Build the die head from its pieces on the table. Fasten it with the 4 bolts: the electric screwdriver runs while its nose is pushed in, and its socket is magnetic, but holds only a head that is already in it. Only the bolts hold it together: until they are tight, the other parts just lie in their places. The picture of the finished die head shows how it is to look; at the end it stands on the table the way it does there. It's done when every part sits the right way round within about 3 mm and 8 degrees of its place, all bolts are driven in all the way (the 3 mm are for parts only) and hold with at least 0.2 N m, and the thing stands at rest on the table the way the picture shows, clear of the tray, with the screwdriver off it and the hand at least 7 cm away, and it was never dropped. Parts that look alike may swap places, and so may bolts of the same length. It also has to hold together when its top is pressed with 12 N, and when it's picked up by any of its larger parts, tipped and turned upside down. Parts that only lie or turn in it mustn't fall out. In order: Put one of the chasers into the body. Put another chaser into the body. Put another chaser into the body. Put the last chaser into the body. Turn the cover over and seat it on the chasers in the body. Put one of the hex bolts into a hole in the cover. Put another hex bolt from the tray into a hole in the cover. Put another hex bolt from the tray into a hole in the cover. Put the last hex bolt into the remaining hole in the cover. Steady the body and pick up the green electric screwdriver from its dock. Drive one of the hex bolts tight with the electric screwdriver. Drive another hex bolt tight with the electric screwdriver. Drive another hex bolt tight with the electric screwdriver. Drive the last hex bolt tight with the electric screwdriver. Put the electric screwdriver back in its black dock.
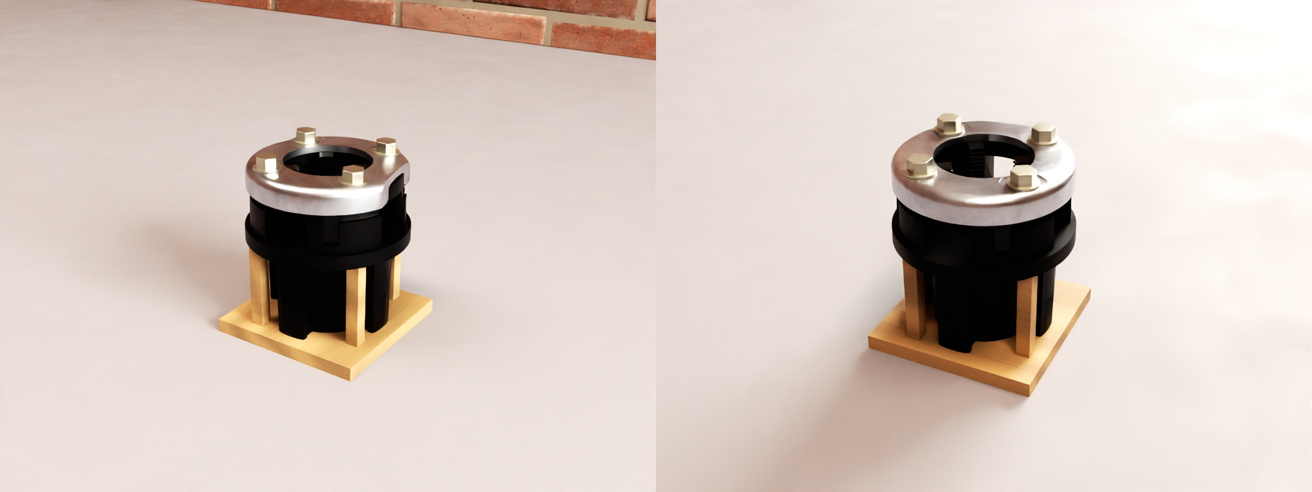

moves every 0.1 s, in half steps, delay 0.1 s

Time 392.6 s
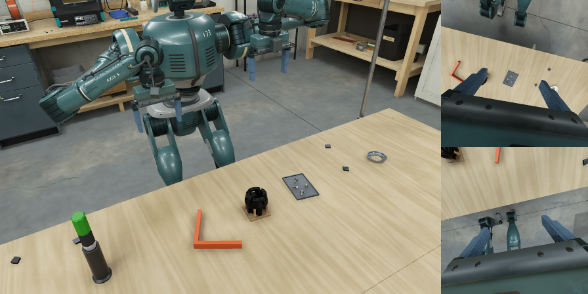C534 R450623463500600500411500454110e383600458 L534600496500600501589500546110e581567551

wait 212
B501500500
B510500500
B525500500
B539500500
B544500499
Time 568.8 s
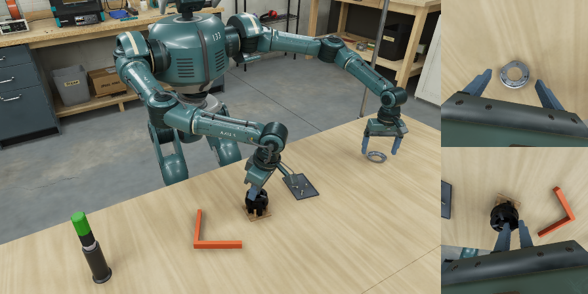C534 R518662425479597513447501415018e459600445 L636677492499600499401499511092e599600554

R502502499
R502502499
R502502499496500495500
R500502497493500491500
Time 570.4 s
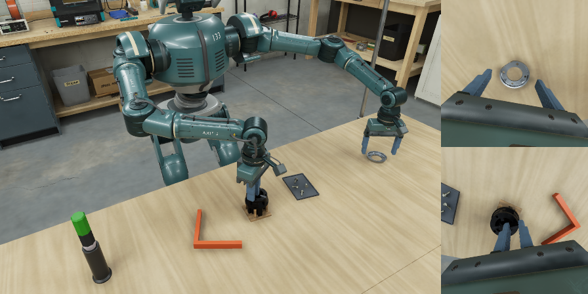C534 R518663425499600501446500416018e444602439 L636677492499600499401499511092e599600554

R501510502499502498500
R501510502
R501508502
R502506503
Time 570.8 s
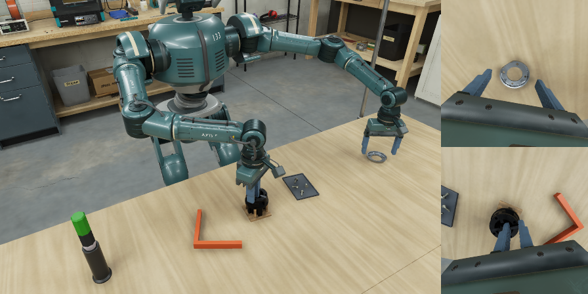C534 R518665425500600500445500416018e444603439 L637677492499600499401499511092e599600554

R502506503
R502508503
R502510503
R502510503
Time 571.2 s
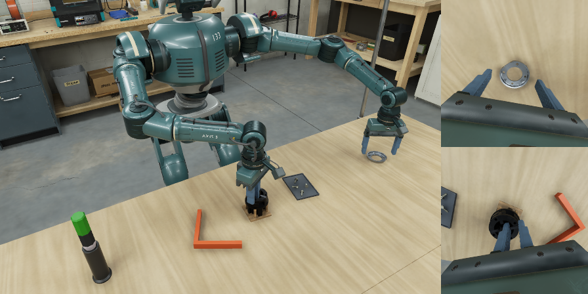C534 R518666425500600500445500417018e444604439 L636677492499600499401499511092e599600554

R502510503
hold
R501512502
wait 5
R502510503
R502508503
R502506503503500500514
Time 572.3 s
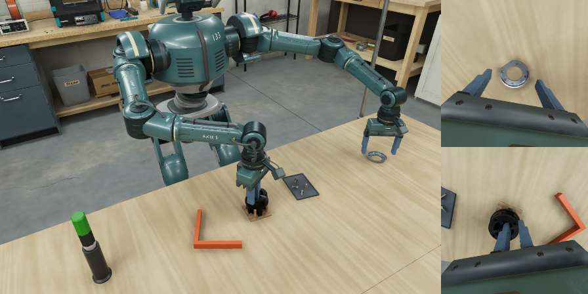C534 R518667425500600499445499417018e444604439 L636677492499600499401500511092e599600554

R502506503503500500506
hold
hold
hold
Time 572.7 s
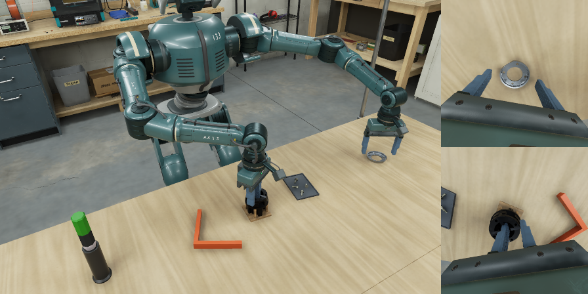C534 R518667425499600500445500417024e445605439 L637677492499600499401499511092e599600554

R502500503
R504500505
R505500506
hold
R504496505
R501492504
